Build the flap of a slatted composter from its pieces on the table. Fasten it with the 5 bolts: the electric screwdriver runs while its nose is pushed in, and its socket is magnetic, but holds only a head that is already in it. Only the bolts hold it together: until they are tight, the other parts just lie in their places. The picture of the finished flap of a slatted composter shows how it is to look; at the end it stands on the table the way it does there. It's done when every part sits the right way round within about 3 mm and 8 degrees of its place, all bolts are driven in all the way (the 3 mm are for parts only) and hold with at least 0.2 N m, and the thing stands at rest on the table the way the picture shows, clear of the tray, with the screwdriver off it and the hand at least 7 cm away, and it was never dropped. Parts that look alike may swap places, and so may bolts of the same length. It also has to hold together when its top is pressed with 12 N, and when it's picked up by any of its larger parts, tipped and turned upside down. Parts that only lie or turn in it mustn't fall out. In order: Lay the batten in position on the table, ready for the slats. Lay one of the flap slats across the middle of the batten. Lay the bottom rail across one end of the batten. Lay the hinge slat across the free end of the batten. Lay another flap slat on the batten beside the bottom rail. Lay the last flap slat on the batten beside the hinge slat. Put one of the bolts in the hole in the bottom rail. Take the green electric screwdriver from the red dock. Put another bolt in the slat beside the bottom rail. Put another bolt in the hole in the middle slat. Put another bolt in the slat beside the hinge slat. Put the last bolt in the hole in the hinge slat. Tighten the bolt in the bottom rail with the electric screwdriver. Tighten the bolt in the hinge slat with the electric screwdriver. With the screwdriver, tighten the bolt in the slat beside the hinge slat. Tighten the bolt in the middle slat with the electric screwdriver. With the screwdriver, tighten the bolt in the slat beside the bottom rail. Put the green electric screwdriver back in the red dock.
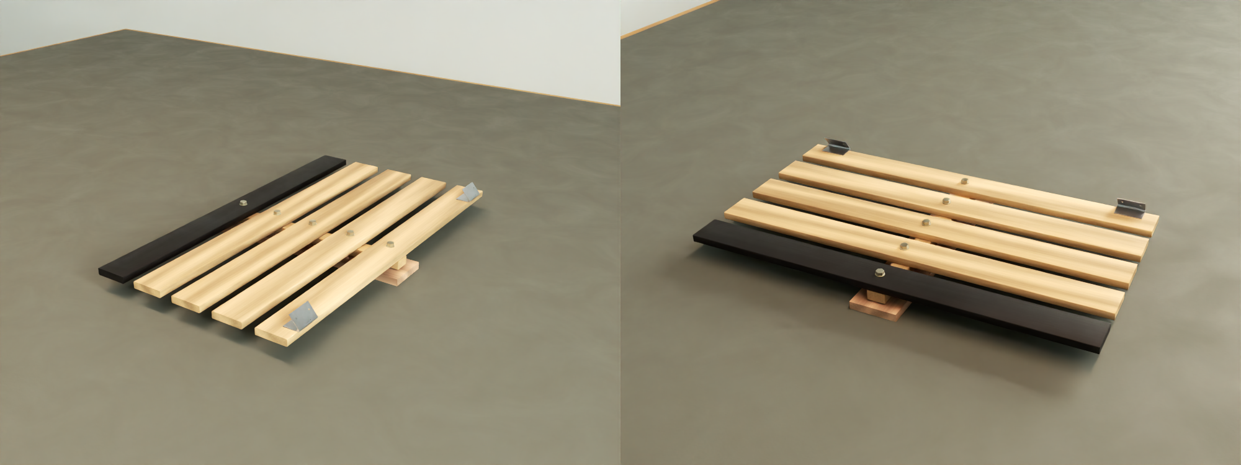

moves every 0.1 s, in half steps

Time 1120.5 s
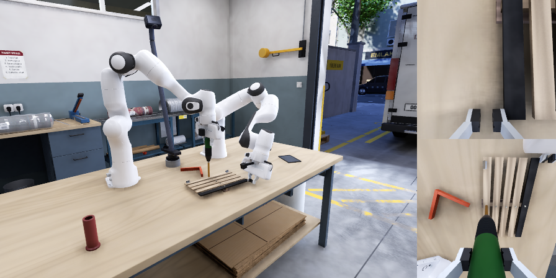C514 R498589576500600499555500417037e395479576 L554638557467592479446500584016e587532665

hold
hold
hold
hold
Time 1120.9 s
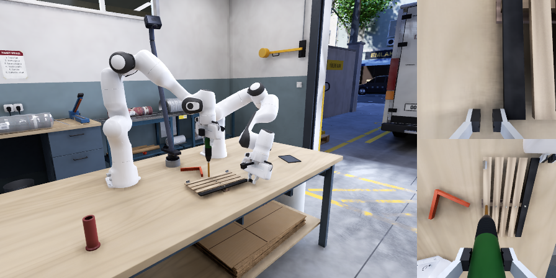C514 R498589576500600499555500417037e395479576 L554638557467592479446500584016e587532665

hold
R497508501
R498510499
hold
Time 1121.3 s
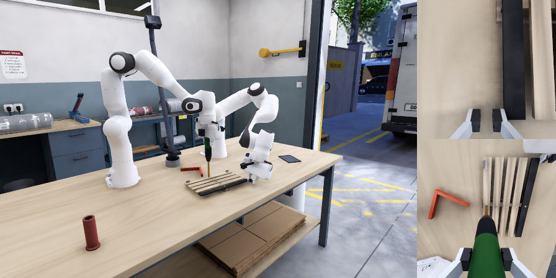C514 R498589576500600500555500417037e395479576 L554638557467592479446500584016e587532665

R498510499
hold
R497510501
R497512501
